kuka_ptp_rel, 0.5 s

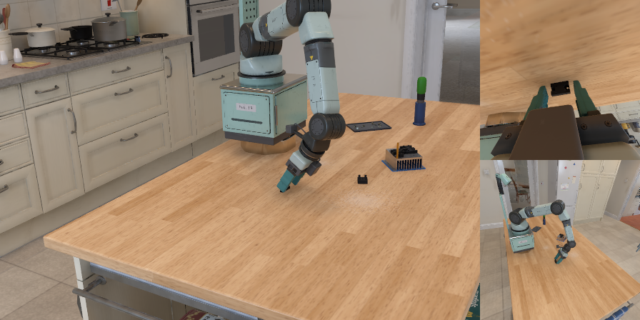R joints 37 65 -3 96 -19 50 -18, 255 -332 27, -55 6 -83, -10 -100 0, 52. Camera 955 -1665 642, -51 79 -34, 85 53 -4

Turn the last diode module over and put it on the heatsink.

PTP_REL {A1 -2.31, A2 6.16, A3 -0.96, A4 -9.35, A5 0.25, A6 12.38, A7 0.02}
